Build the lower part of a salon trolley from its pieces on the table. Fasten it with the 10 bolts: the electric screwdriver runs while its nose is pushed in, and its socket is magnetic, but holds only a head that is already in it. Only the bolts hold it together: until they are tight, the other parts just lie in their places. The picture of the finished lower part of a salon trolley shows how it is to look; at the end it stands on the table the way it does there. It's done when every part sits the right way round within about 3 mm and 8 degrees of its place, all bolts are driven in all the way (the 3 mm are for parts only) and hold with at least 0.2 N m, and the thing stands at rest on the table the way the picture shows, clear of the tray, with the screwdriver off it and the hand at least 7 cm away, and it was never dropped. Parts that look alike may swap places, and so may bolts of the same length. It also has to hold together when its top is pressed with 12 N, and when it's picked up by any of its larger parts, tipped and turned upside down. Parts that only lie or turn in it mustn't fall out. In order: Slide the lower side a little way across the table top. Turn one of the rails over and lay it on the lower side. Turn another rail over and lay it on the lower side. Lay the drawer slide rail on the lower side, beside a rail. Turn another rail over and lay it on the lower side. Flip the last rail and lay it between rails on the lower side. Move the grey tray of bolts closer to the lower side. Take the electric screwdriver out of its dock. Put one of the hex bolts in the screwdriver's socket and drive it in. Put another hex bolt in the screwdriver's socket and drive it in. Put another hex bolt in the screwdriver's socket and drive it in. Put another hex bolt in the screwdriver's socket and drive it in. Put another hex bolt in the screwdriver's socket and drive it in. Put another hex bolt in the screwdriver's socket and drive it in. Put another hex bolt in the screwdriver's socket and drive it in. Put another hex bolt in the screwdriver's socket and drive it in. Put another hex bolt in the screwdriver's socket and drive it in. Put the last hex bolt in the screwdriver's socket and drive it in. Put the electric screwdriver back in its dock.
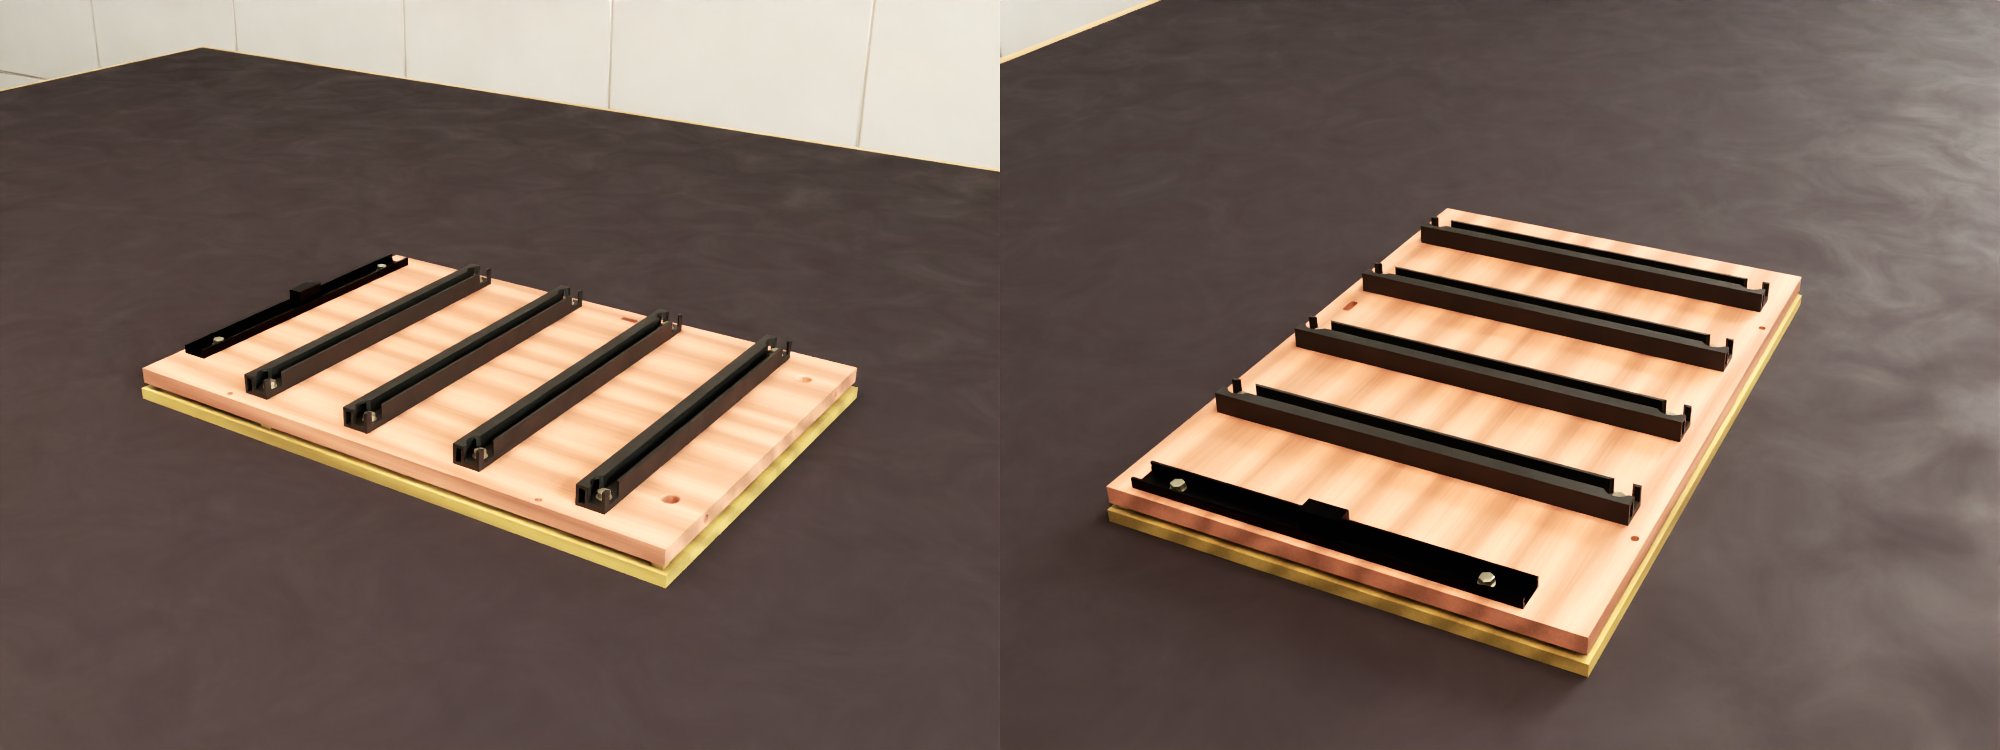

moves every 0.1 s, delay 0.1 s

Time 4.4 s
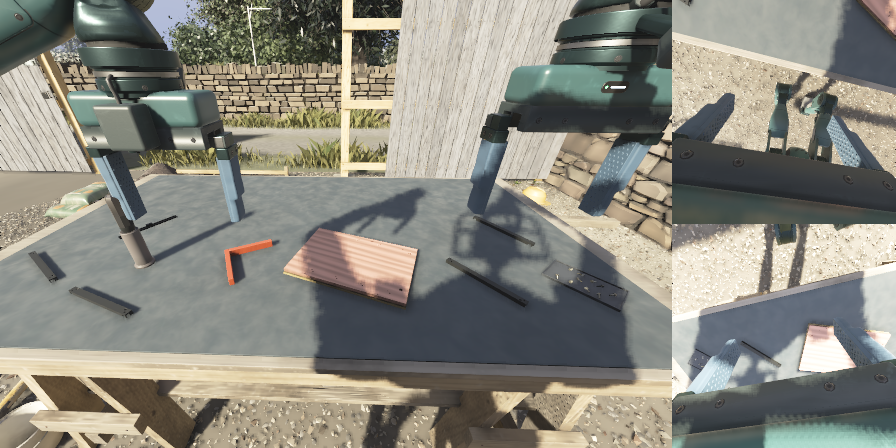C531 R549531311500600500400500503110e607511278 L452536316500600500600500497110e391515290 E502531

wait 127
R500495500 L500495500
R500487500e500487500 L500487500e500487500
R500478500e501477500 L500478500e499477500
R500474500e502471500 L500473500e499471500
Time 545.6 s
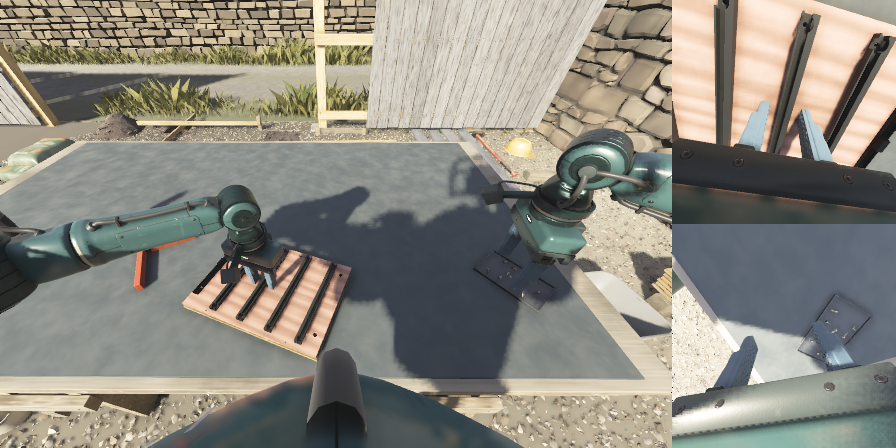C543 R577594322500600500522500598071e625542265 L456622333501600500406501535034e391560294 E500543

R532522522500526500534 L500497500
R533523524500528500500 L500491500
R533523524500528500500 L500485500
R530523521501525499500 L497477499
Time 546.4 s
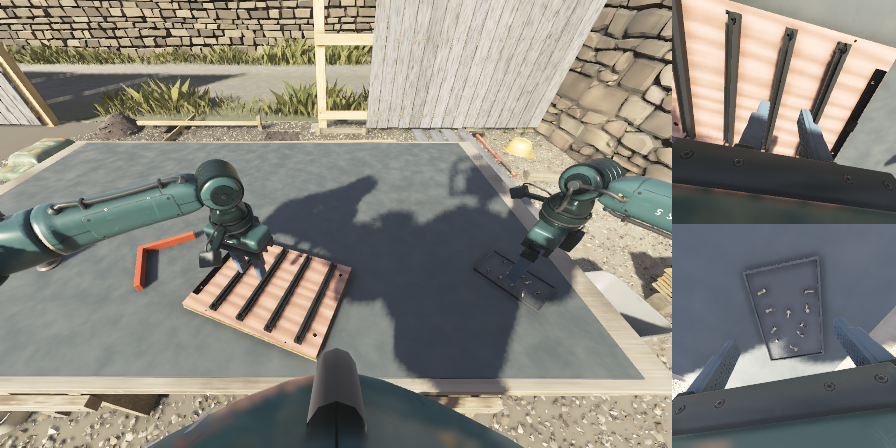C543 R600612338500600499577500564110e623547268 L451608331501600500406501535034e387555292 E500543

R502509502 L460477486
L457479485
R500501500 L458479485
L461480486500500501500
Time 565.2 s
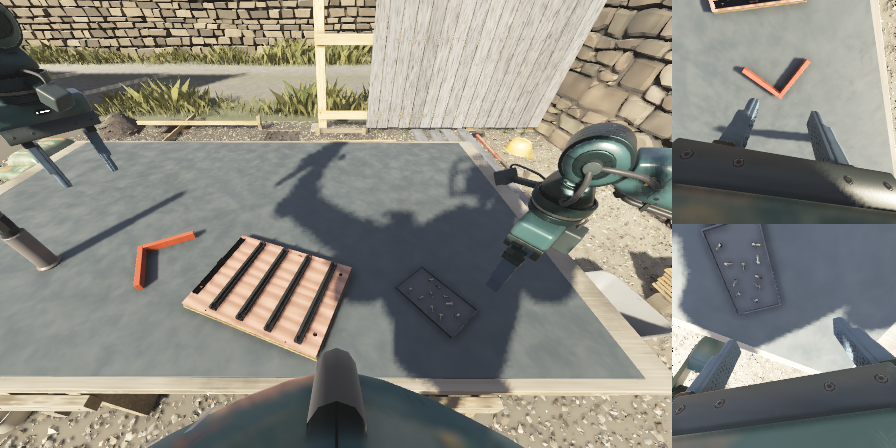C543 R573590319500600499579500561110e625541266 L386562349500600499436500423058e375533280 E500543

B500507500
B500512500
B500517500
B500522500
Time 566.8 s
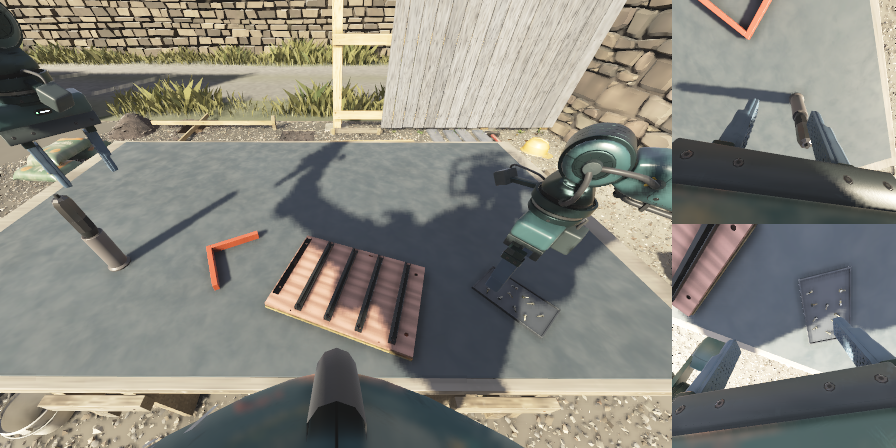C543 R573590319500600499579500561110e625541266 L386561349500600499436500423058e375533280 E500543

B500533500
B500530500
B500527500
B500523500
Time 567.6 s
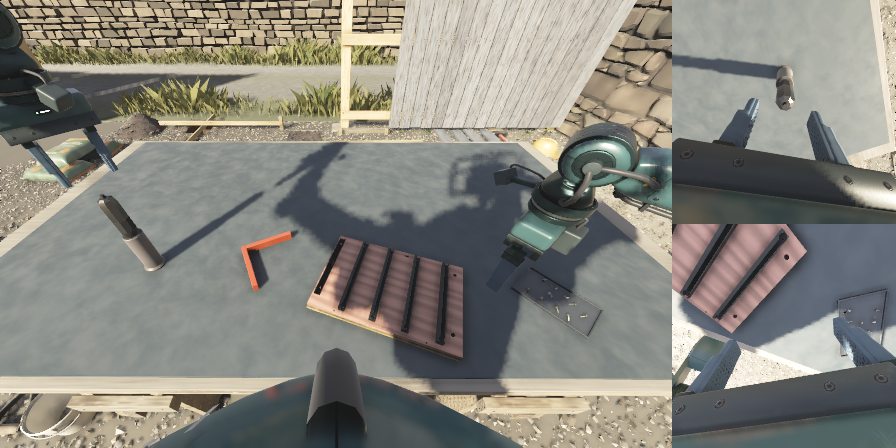C543 R573590319500600499579500561110e625541266 L386562349501600499436500423058e375533280 E500543

hold
hold
hold
hold
hold
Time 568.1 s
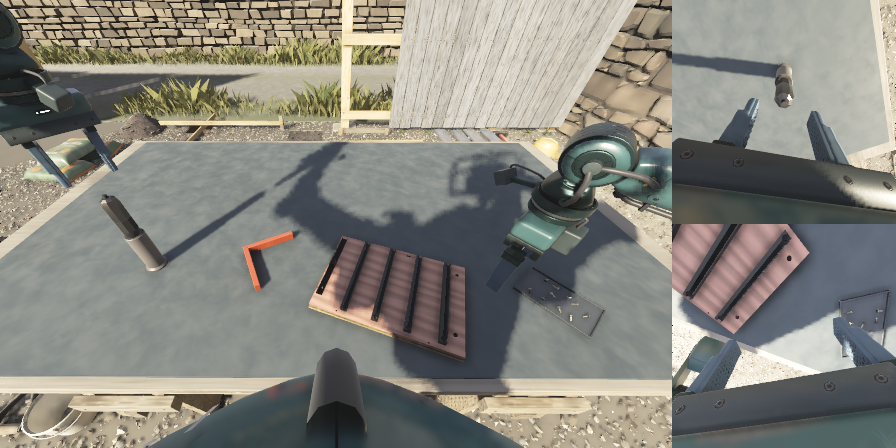C543 R573590319500600499579500561110e625541266 L386562349500600499436500423058e375533280 E500543

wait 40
L499503500
L499507501
L497515501
L497521501
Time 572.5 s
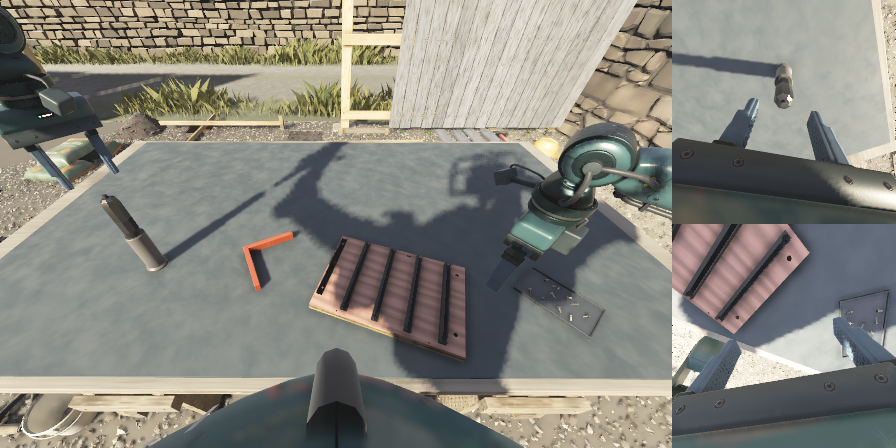C543 R573590319500600499579500561110e625541266 L386564349500600499436500423058e375533279 E500543

L496528501500499500500
L497531501
L498533501
L500532501
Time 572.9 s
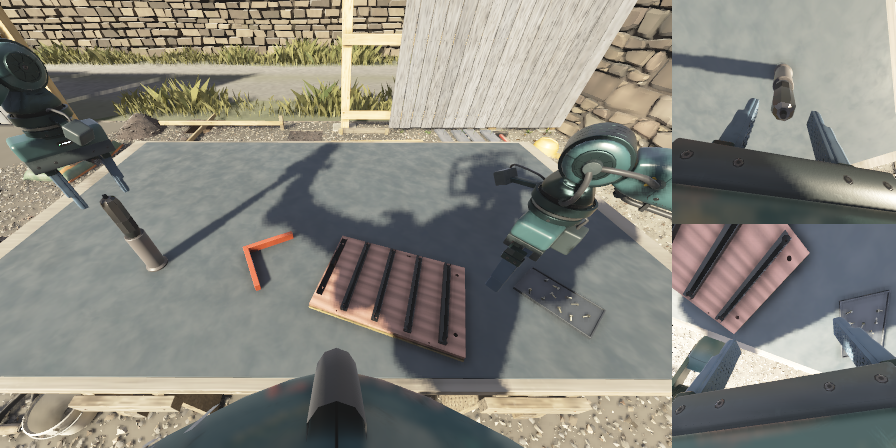C543 R573590319500600499579500561110e625541266 L384577349500600499437500422058e373538277 E500543

L500529500
L500525499
L500519499
L500514500
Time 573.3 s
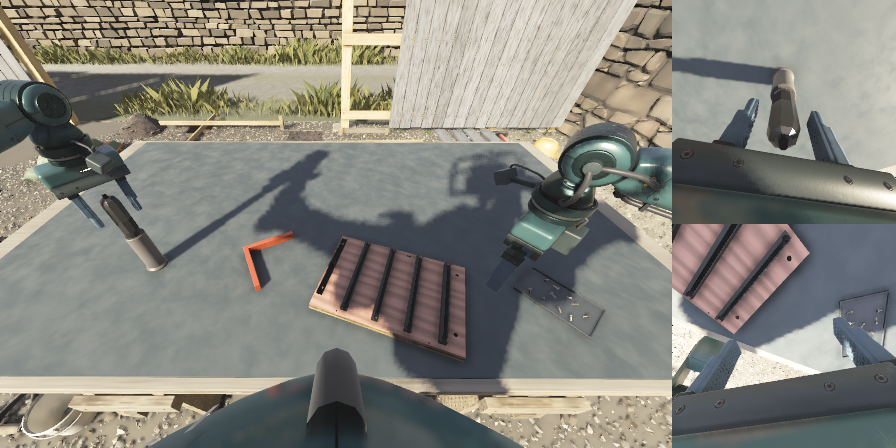C543 R573590319500600499579500561110e625541266 L384587349500600499437500422058e372541276 E500543

L500509500
L500505500
L500502500
hold
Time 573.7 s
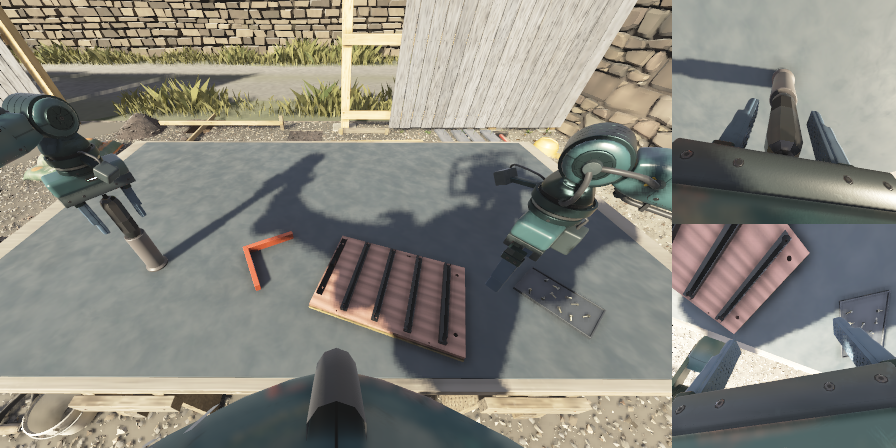C543 R573590319500600499579500561110e625541266 L384590349500600499437500422058e372543276 E500543

L500500500500500500460
L500500500500500500460
L500500500500500500460
L500500500500500500460
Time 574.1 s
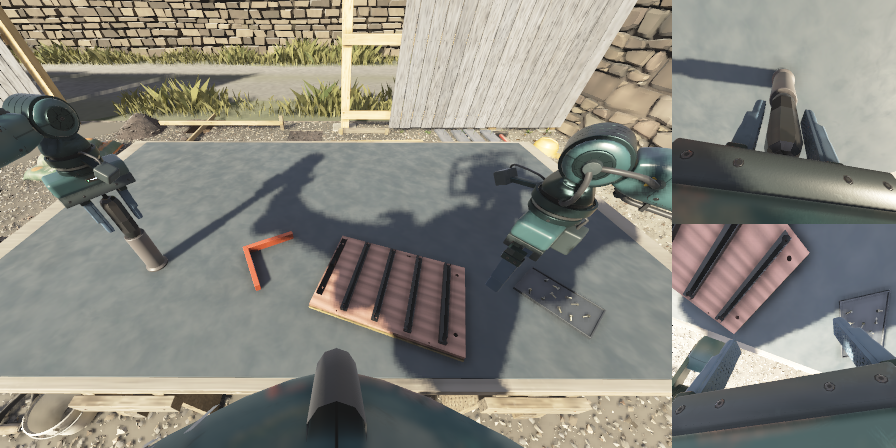C543 R573590319500600499579500561110e625541266 L384590349500600499437500422034e372543276 E500543

L500500500500500500466
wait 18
L500498500
L500494500
L500487500
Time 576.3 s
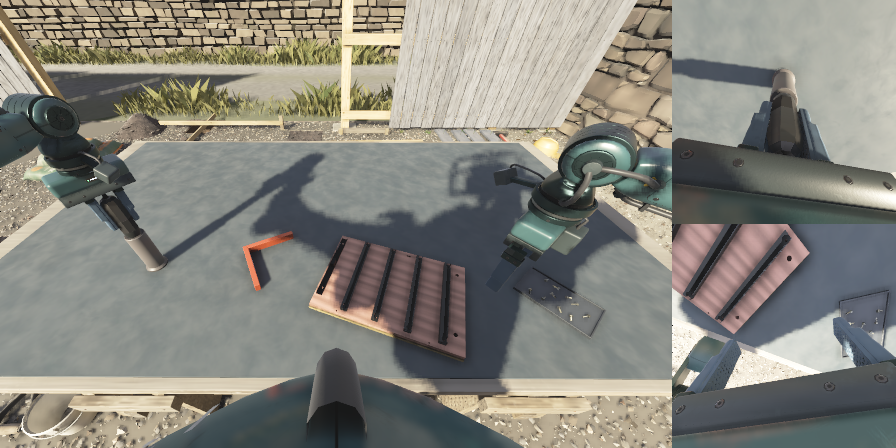C543 R573590319500600499579500561110e625541265 L384590349500600499437500422030e372543276 E500543

L501479500
L500469500e501487502
Re500500500 L500462500
L500455501
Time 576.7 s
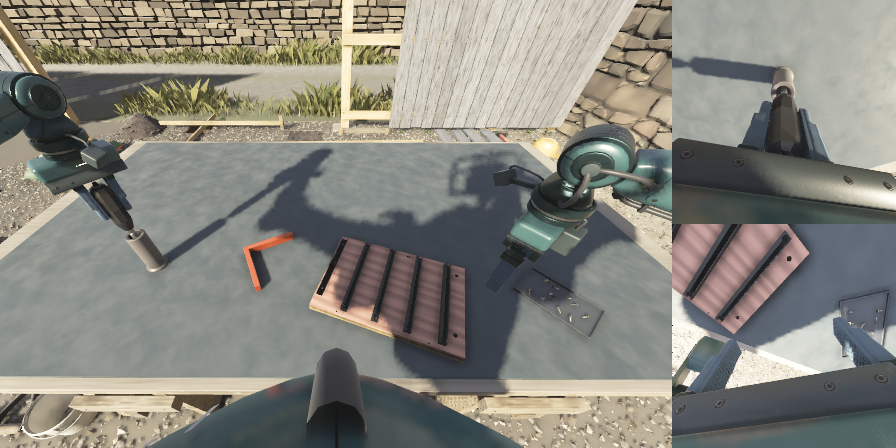C543 R573591319500600499579500561110e625542265 L384581349500600499437500422030e373541276 E500543

L501454501
L503452500e507480508
L506456497e506477505
L515465495e504477502
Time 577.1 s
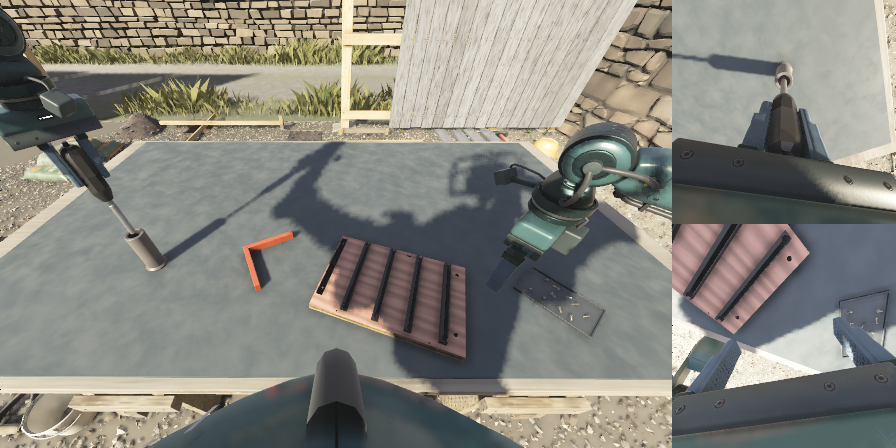C543 R573590319500600499579500561110e625541266 L386559349500600499437500422030e375531280 E500543

L525475493e502479499
L536486490e501483497
L544494488
L548498487
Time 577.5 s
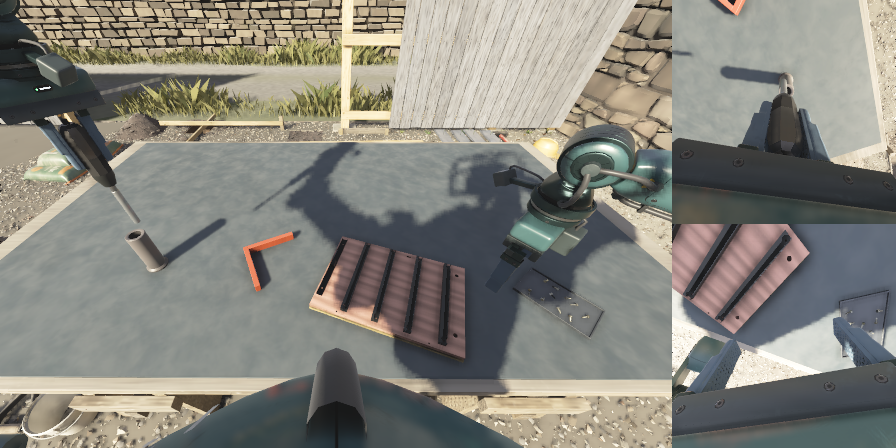C543 R573591319500600499579500561110e625542266 L397553346500600500437500422030e376526279 E500543

L549498487e506494505
L550497487e508487505
L551496487
L551497487e512489512
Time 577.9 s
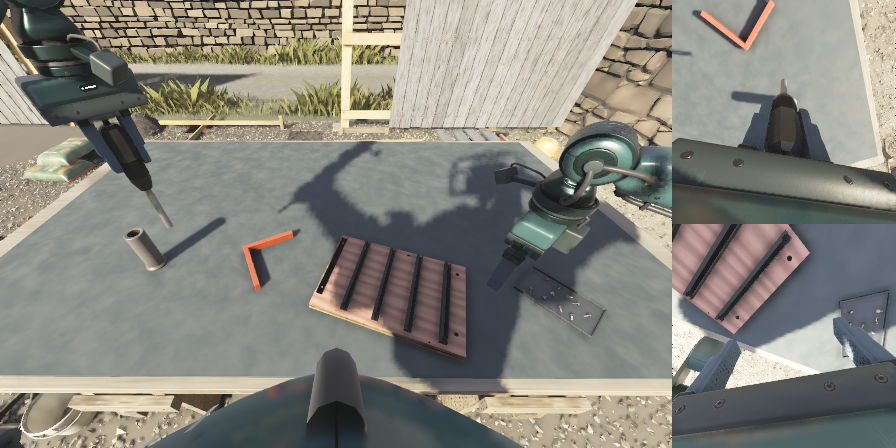C543 R573590319500600499579500561110e625542266 L420551340500600500437500422030e379521282 E500543

L550498487
L550498487
L550498487
L549498488e522490517
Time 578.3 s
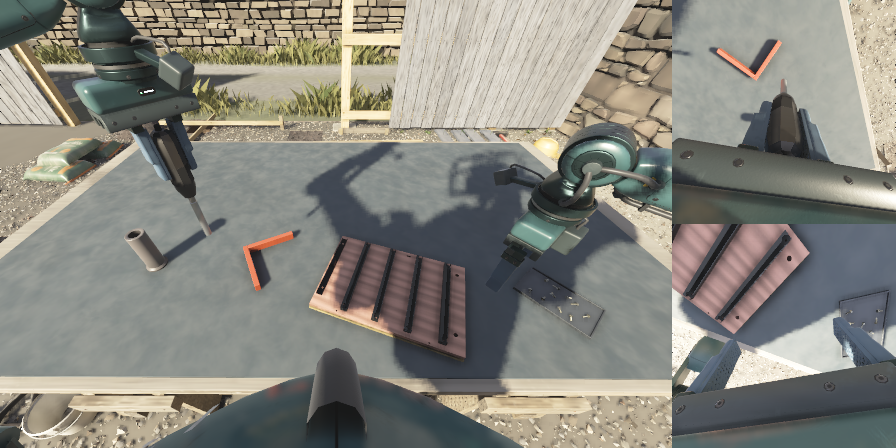C543 R573591319500600499579500561110e625542266 L438551335500600500437500422030e384519286 E500543

L550498487499500500500
L549497487
L548497487e527489517
L544498488
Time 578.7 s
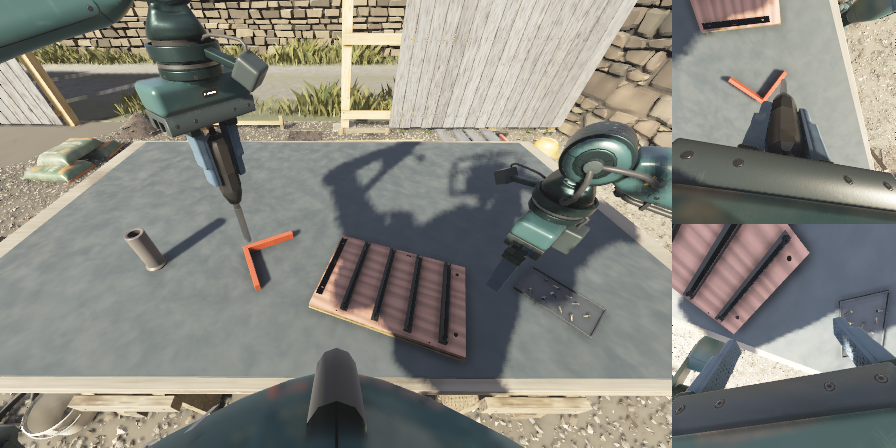C543 R573590319500600499579500561110e625542266 L461550329500600499437499422030e397514296 E500543

L539498490
L527499493
L516499496
L507499498
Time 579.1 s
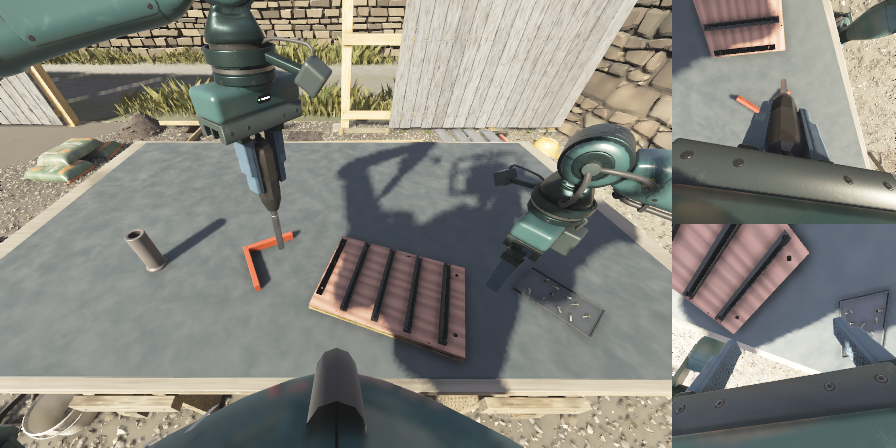C543 R573591319500600499579500561110e625542266 L473551326500600499437499422030e404512300 E500543

hold
hold
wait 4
B500499500
B500496500
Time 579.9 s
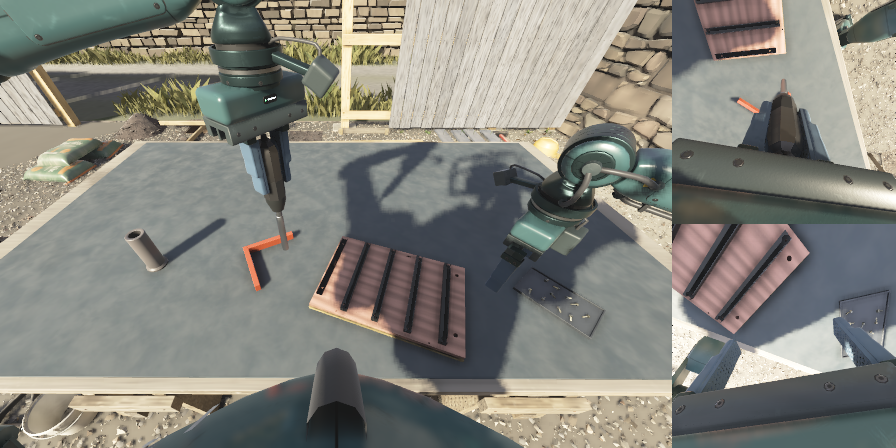C543 R573591319500600499579500561110e625542266 L474551326500600499437499422030e405512300 E500543

B500491500
B500484500
B500479500
B500474500
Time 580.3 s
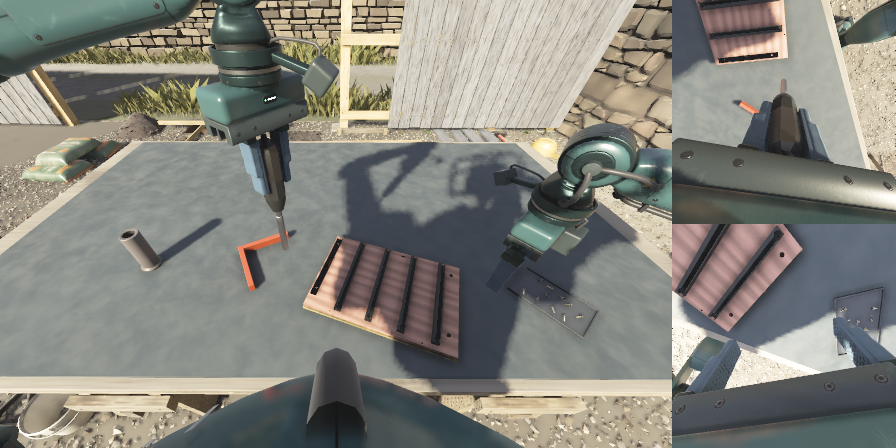C543 R573591319500600499579500561110e625542266 L474551326500600499437500422030e405512300 E500543

B500470500
B500467500
B500465500
B500463500
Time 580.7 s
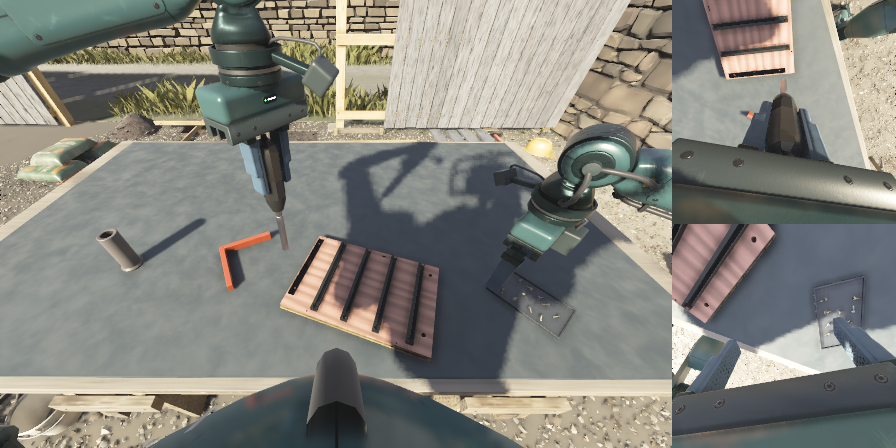C543 R573591319500600499579500561110e623542266 L474551326500600499437499422030e403512300 E500543

B500462500
B500463500
B499464500
B499467500
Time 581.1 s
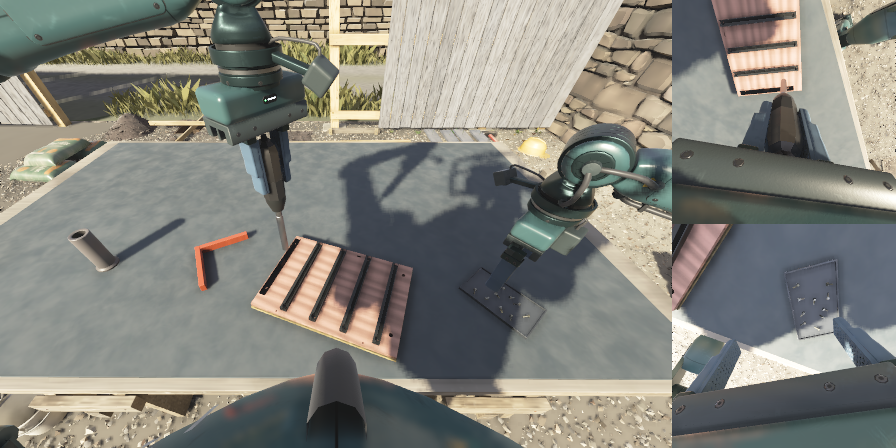C543 R573591319500600499579500561110e623542266 L474551326500600499437499422030e403512300 E500543

B500470501
B500474501
B500478500
B500483499
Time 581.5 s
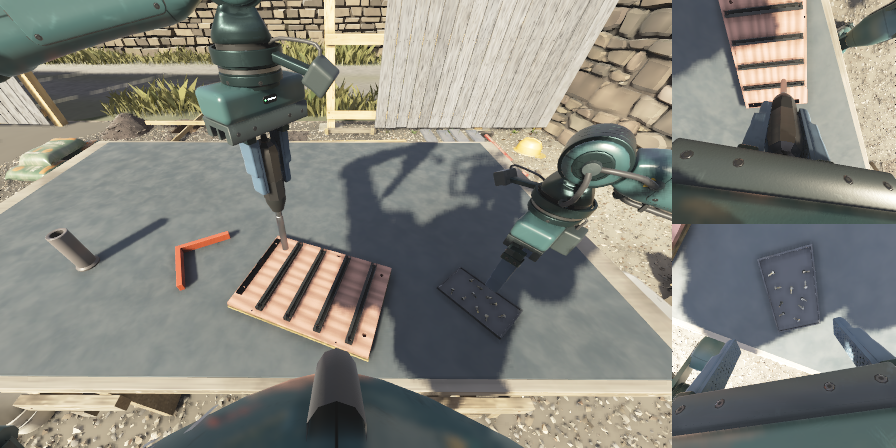C543 R573591319500600499579500561110e625542265 L474551326500600499437499422030e405512300 E500543

B500489500
hold
hold
hold
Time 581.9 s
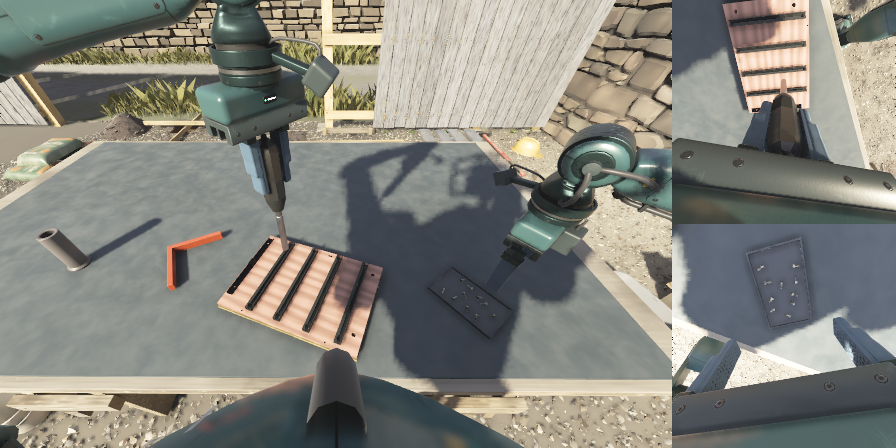C543 R573591319500600499579500561110e625542266 L474551326500600499437499422030e405512300 E500543

hold
hold
hold
hold
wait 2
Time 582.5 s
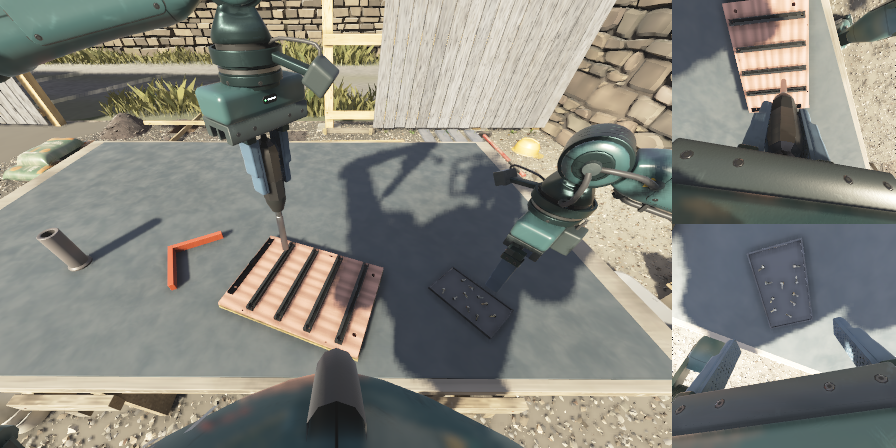C543 R573591319500600499579500561110e625542266 L474551326500600499437499422030e405512300 E500543

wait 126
R500502500500501500460
R499506501500502500460
R498514503500504500460
R496526506500507500460
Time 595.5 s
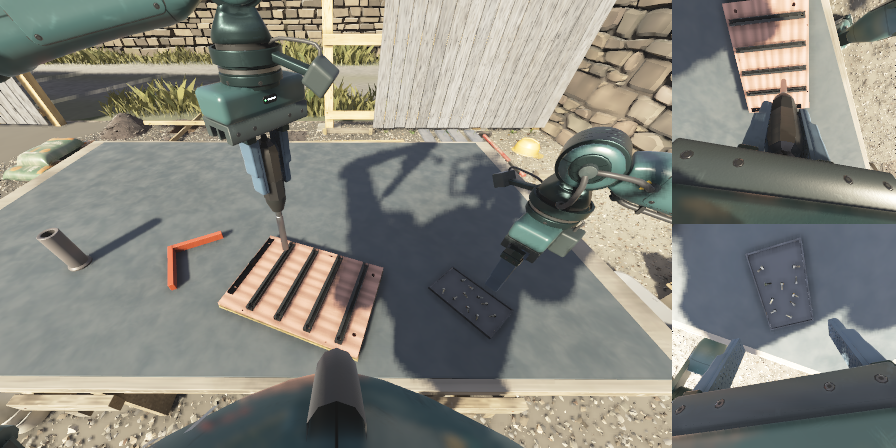C543 R573592319500600499580500560094e625542266 L474551326500600499437499422030e405512300 E500543

R495536508500510500460
R494541509500512500460
R494541508501511500460
R496536506501508500460
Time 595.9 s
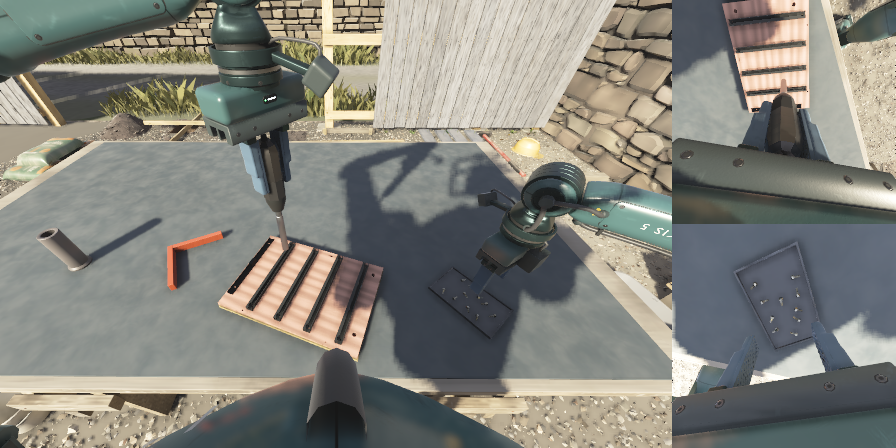C543 R570610323500600499589500546054e622548270 L474551326500600499437499422030e405512300 E500543

R498527504501505500462
R499517502
R499509501
R500503500500500500500
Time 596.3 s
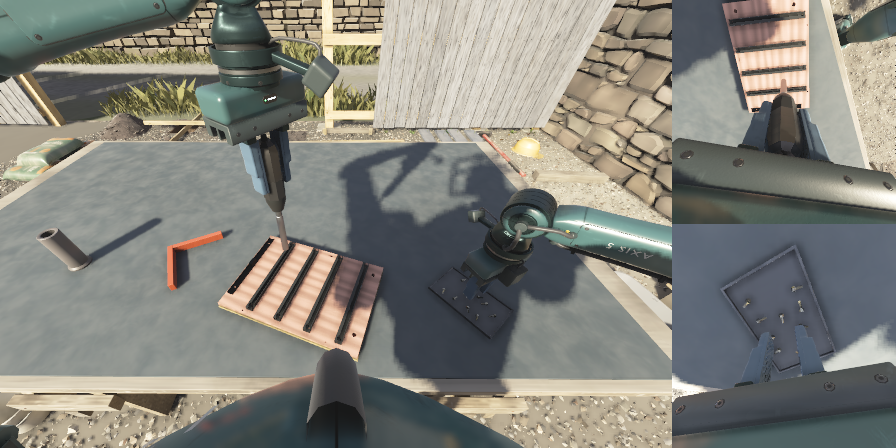C543 R569618324500600500591500542022e621551271 L474551326500600499437499422030e405512300 E500543

hold
R500500500
hold
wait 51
R500500500500500500493
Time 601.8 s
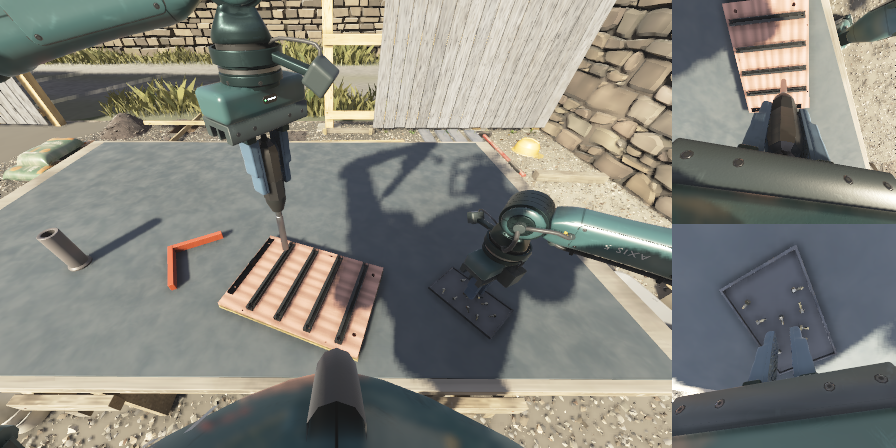C543 R569618324500600500591500542016e621551271 L474551326500600499437499422030e405512300 E500543

R500504500500501500500
R499509500500503500500
R499512500500503500500
R499512500
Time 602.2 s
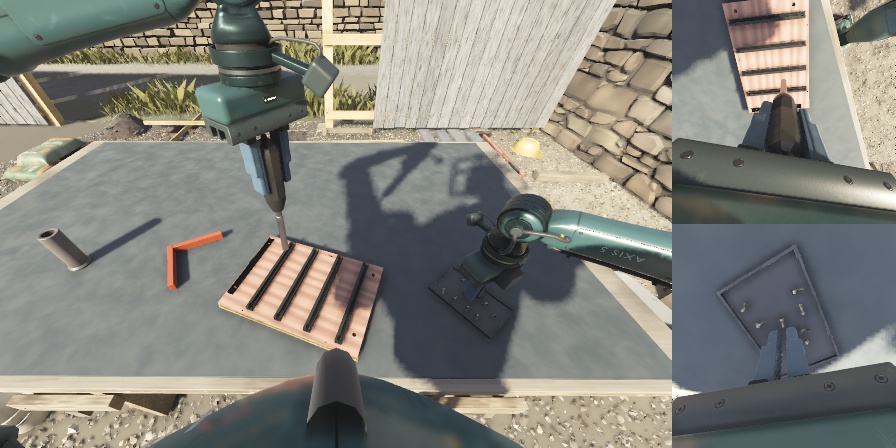C543 R569621324500600500592500539008e621552272 L474551326500600499437499422030e405512300 E500543

R500510500
R500508500
R500505500
R500503500
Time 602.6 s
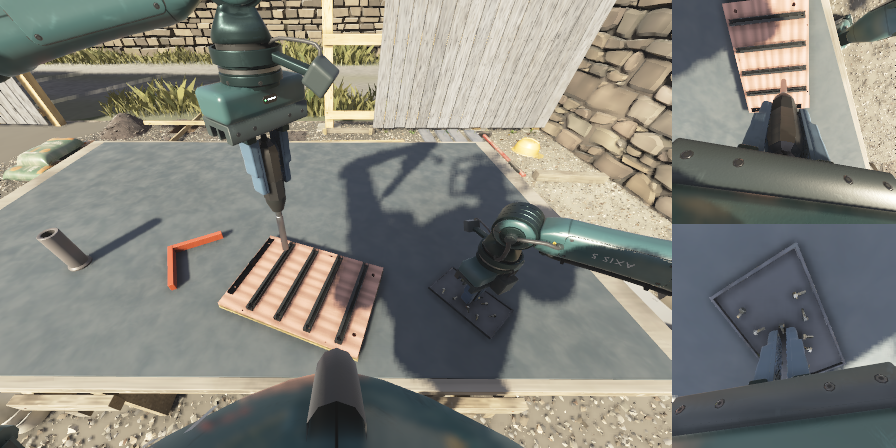C543 R569624324500600500592500539008e620553272 L474551326500600499437499422030e405512300 E500543

R500502500
hold
R500501500500500500492
hold
hold
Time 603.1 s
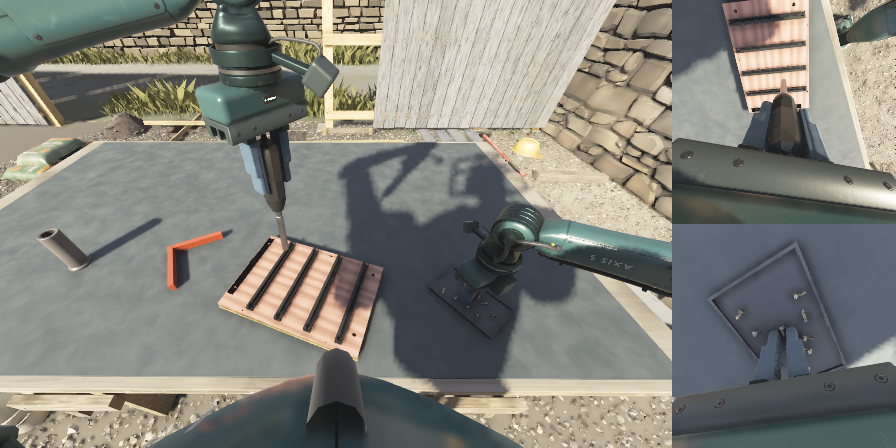C543 R569625325500600500592500539003e620554272 L474551326500600499437499422030e405512300 E500543

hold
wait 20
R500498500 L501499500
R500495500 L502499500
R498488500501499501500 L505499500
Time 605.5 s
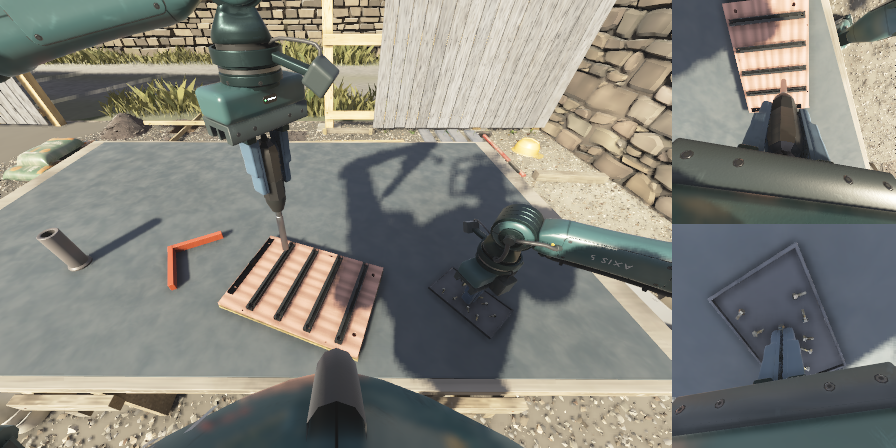C543 R569625325500600500592500539001e620553272 L474551326500600499437499422030e405512300 E500543

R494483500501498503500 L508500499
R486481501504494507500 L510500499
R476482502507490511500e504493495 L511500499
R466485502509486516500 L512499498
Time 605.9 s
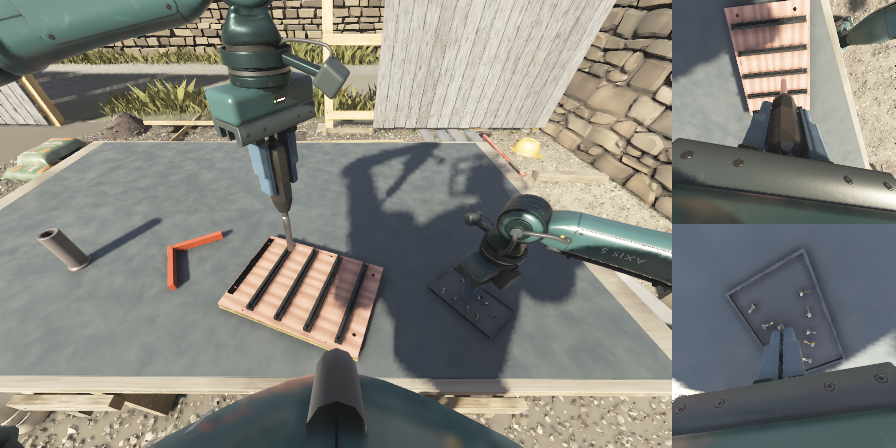C543 R565618325493600504590504544002e622551270 L477551326500600499437499422030e409511302 E500543

R458488503511483520500 L513500498
R455490502512481522500 L513500499
R454490501513481523500 L512500500
R454490501513481523500 L512499499
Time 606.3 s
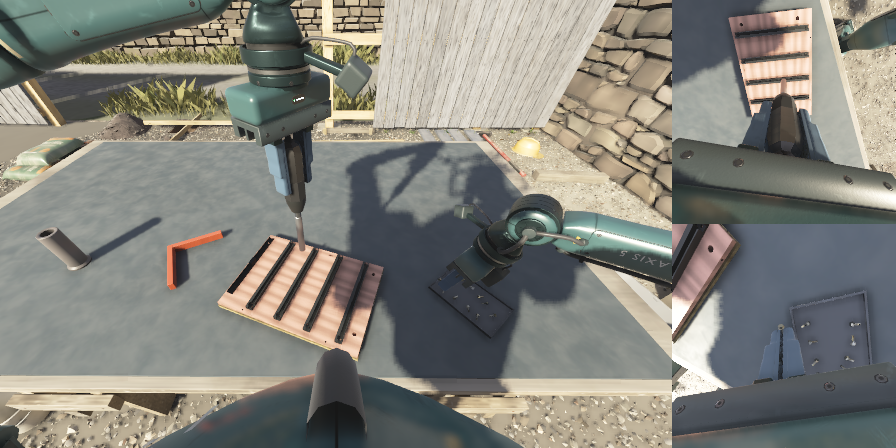C543 R550613326468594513575517564002e623551269 L482550325500600499437499422030e412511303 E500543

R453488501513480523500 L513500498
R453487501512480523500 L513500499
R454487500512481522500 L512500500e510495502
R455488499513481522500 L512499499
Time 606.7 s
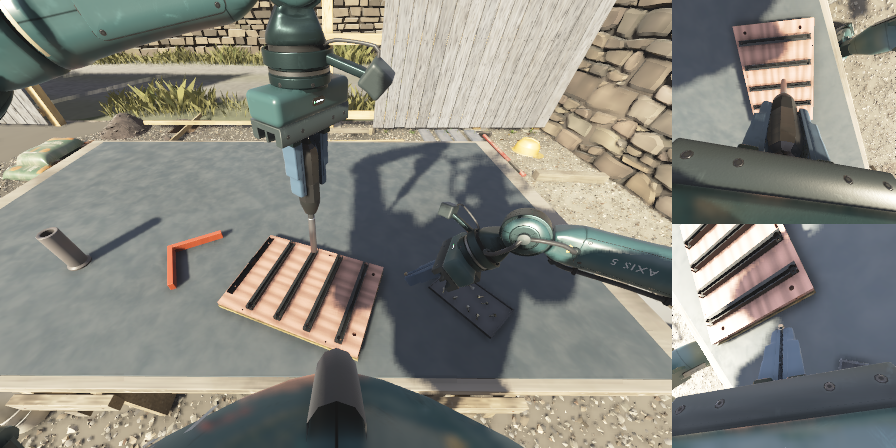C543 R529607326433573514543524587001e621557270 L488551325500600499437499422030e418510305 E500543

R455488498513481523500 L512499498
R456488498512481523500 L512500499
R456487498513481522500 L512501499
R460488497512482521500 L510504499
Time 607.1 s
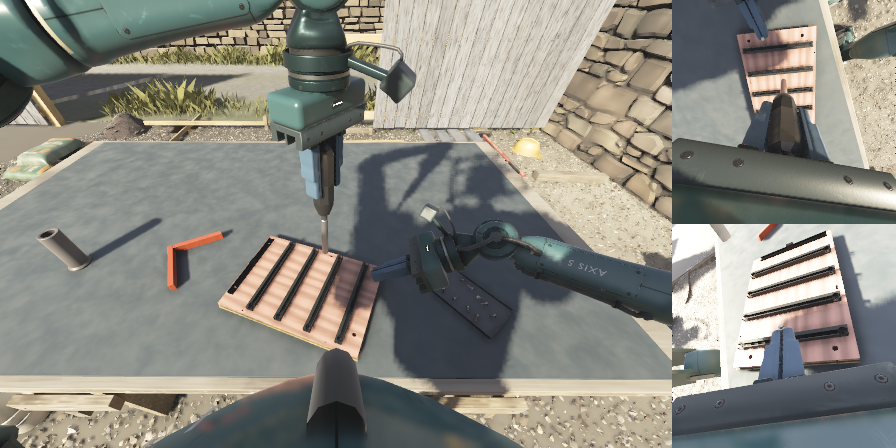C543 R512603326413549505515518597001e615566273 L492551324500600499437499422030e421509305 E500543

R465489497511484519500 L507508499
R474492498508488514500 L504511500
R482494498506493509500 L502512499
R491497499503496505500 L501510499
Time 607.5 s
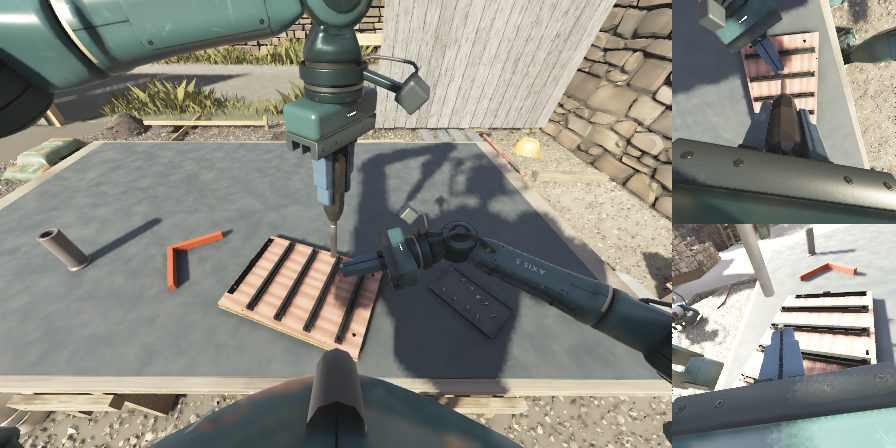C543 R498599325404525490490504599001e604580278 L496554324500600499437499422030e423511306 E500543

L500507499
R500500500
hold
R500499499 L500499500
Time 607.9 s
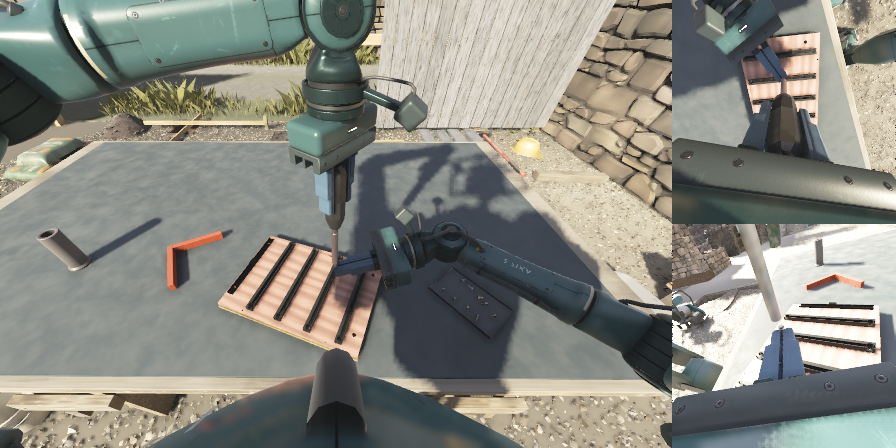C543 R496598325403521487487500599001e602582279 L496558324500600499437500422030e423513307 E500543

hold
hold
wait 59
L500500500
L500502501
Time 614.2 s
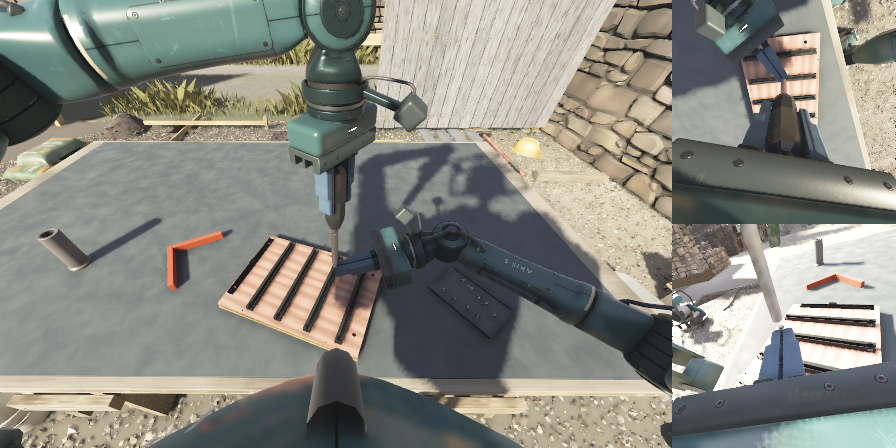C543 R495598324403521487487501599001e602582279 L496558324500600499437500422030e423513307 E500543

L500504501
L500504500
L500503499500503500500
L500503499500509500500
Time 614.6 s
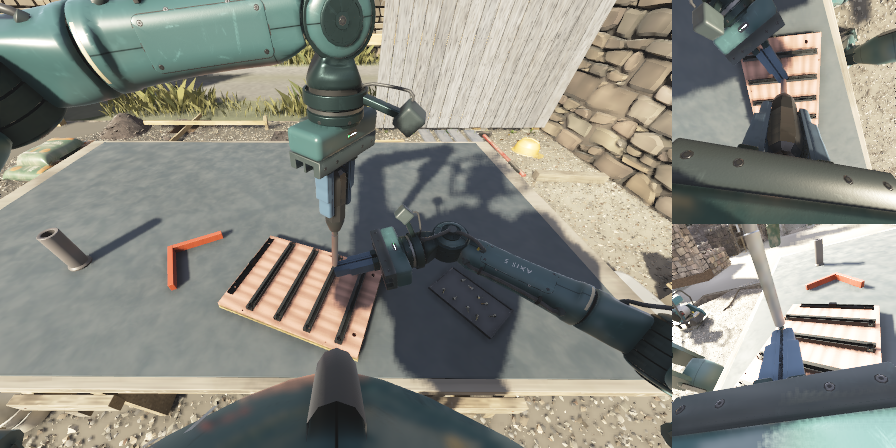C543 R495598324403521487487501599001e602582279 L496560324500600499436500423030e423514307 E500543

L500502500500514500500e499501500
L500500500500516500500
L500499500500511500500
L500500500500498500500
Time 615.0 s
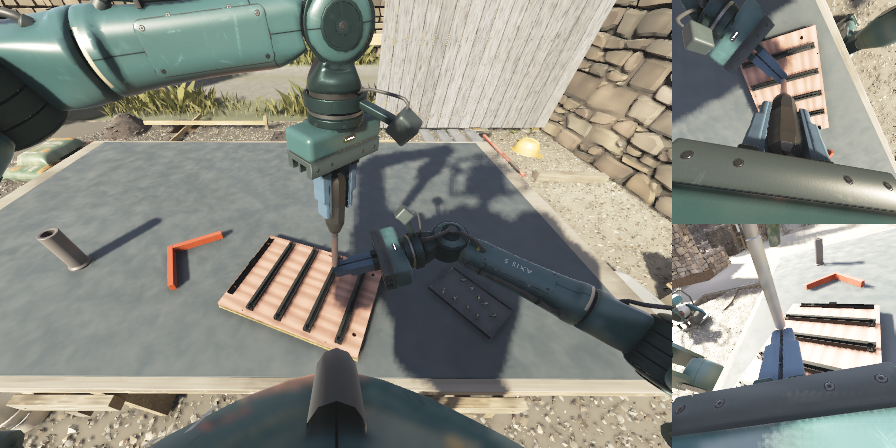C543 R495598324403521487487501599001e602582279 L496560324500600499423500436030e423514308 E500543

L500499500500487500500
L500499500500481500500
L500499500500480500500
L500499500500480500500
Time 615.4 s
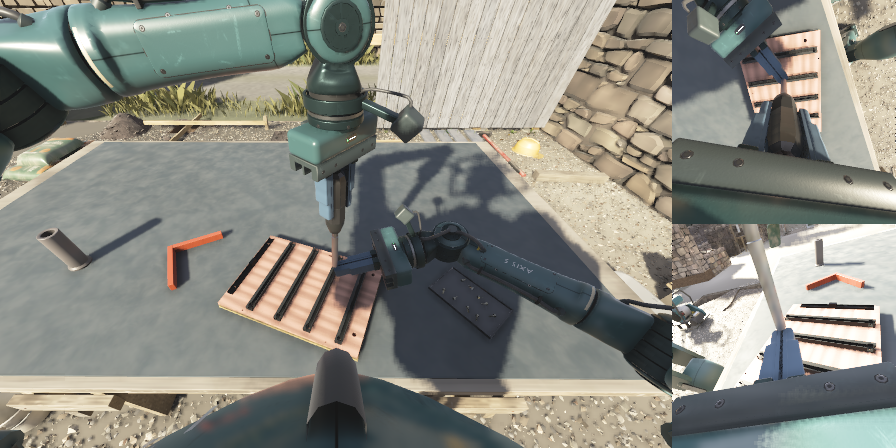C543 R496598324403521487487501599001e602582279 L496560324500600499436500423030e423514307 E500543

L500499501500481500500e500494498
L500499501500481500500
L500499500500481500500
L500499500501481500500
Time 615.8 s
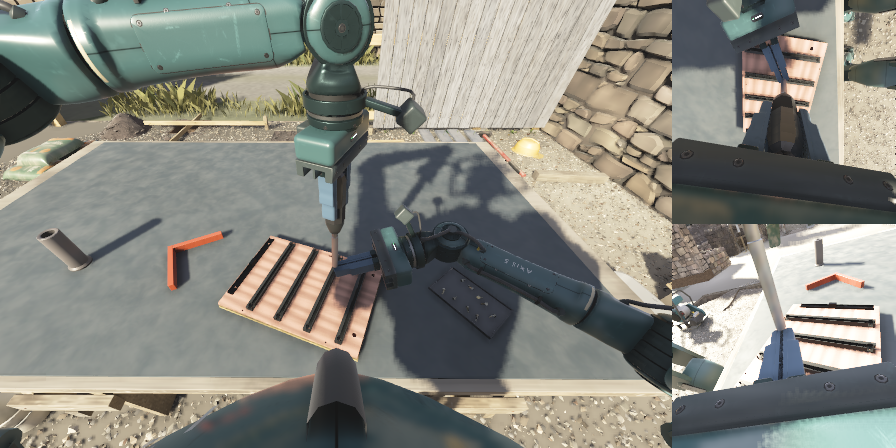C543 R496598324403521487487501599001e602582279 L496561324501600499460499408030e423512307 E500543

L500499500500481500500
R500500500 L500499501500481500500
L500499501500481500500e501493497
L500499500501481500500
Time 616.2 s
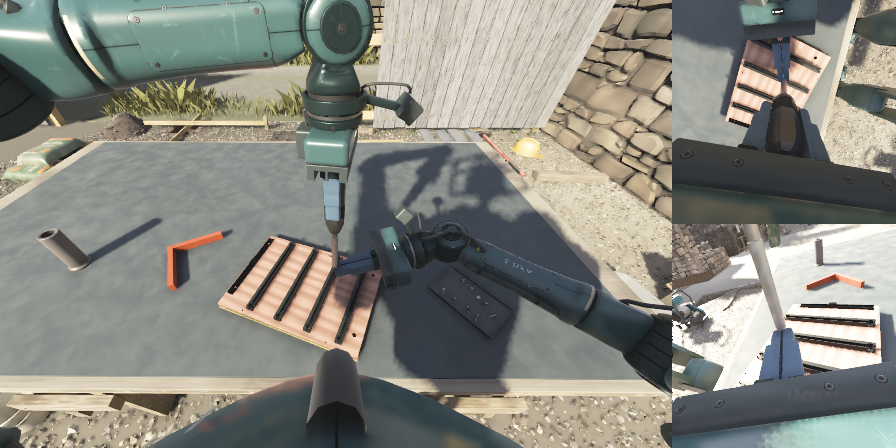C543 R496598324403521487487501599001e602582279 L496561325501600499490499401030e423510306 E500543

L500499500501481500500
L500499500500481500500
L500499501500481500500
L500499501500481500500
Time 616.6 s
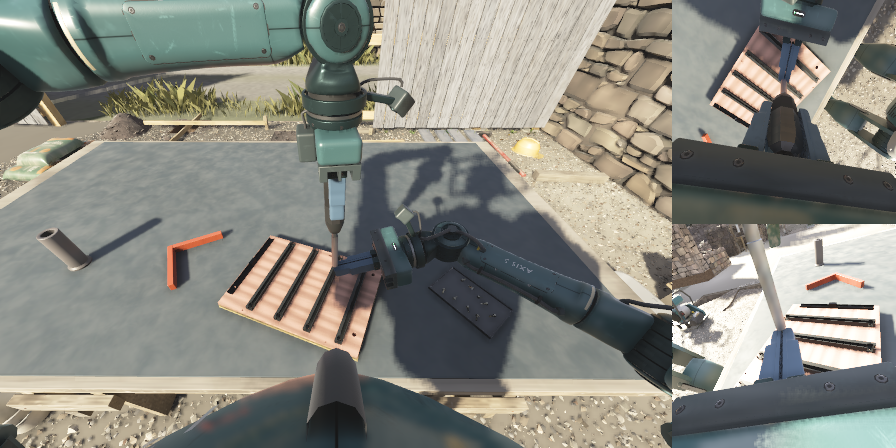C543 R495598324403521487487501599001e602582279 L496560325501600500514500401030e423509305 E500543

L500499500500486500500
L500500500501500500500
L500500500501509500500e501499500
hold
